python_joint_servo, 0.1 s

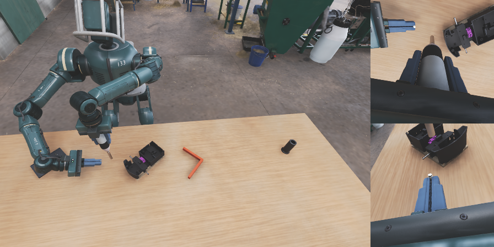R joints 70 34 -81 63 -35 68 -86, 541 -69 75, -14 91 -40, 99 12 -8, 2. L joints 115 -1 -107 48 -60 95 -134, 549 0 255, -1 0 -100, 1 100 0, 37. Torso joints 286. Base. Camera 1007 230 863, -64 15 -75, 16 99 6
right.servo_j([1.225, 0.589, -1.420, 1.102, -0.611, 1.183, -1.503])
right.gripper.move(0.002)
left.servo_j([2.013, -0.016, -1.868, 0.840, -1.041, 1.657, -2.340])
left.gripper.move(0.037)
torso.move(0.286)
base.move(0.000, 0.000, 0.000)

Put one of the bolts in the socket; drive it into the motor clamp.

right.servo_j([1.168, 0.494, -1.346, 1.007, -0.547, 1.201, -1.614])
right.gripper.move(0.000)
left.servo_j([2.016, -0.017, -1.867, 0.838, -1.040, 1.660, -2.341])
left.gripper.move(0.000)
